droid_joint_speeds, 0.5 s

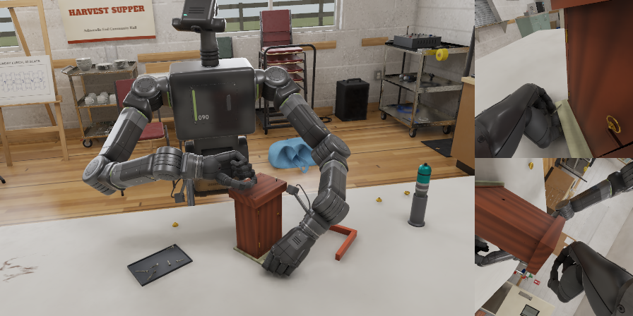R joints 54 27 -48 98 103 -44 -129, 523 58 225, 70 69 -19, -71 71 -2, 0, tips 18 42 106, 19 52 107, 7 45 63, -10 43 56, -22 42 51. L joints 55 25 -49 61 91 -66 -27, 552 92 -4, -33 -32 -89, -65 76 -3, 5, tips 19 -33 106, 18 -61 108, 7 -44 74, -10 -40 66, -22 -39 59. Torso joints 246. Base. Camera 1332 -71 654, -91 10 -40, 13 99 -5

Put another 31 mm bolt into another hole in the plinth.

[0.00, 0.00, 0.00, 0.00, 0.00, 0.00, 0.00, 1.00, 0.000, 0.000, 0.000, 0.000, 0.000, 0.000, 0.000, 0.000, 0.000, 0.000, 0.000, 0.000, 0.000, 0.000, 0.000, 0.00, 0.00, 0.00, 0.00, 0.00, 0.00, 0.00, 1.00, 0.002, -0.010, -0.004, 0.002, 0.011, -0.003, 0.000, 0.000, -0.011, 0.000, 0.000, -0.011, 0.003, 0.000, -0.009, 0.000, 0.000, 0.000, 0.000]
